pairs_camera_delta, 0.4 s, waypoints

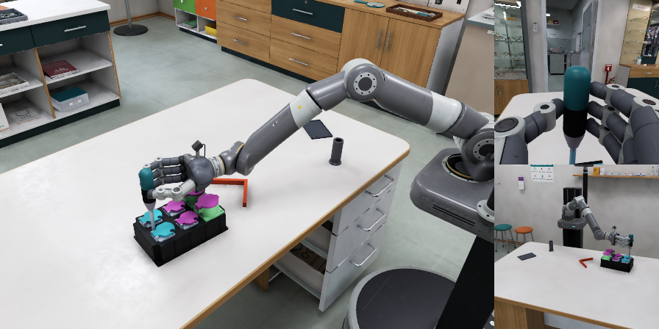R -254 60 1109, -87 28 -41, -50 -50 71, 29, tips 0 -28 175, 30 25 177, 0 24 178, -30 24 178. Base. Camera 915, 1 -82 -57

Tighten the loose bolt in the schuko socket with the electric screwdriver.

position x=+0 y=+10 z=+7 rotation rx=+0.2 ry=+0.2 rz=-0.4 grip=-15 thumb thumb_x=+0 thumb_y=+23 thumb_z=-9 index index_x=+0 index_y=-13 index_z=-4 middle middle_x=+0 middle_y=-14 middle_z=-5 ring ring_x=+0 ring_y=-16 ring_z=-5 | base forward=+0 left=+0 turn_left=+0.0
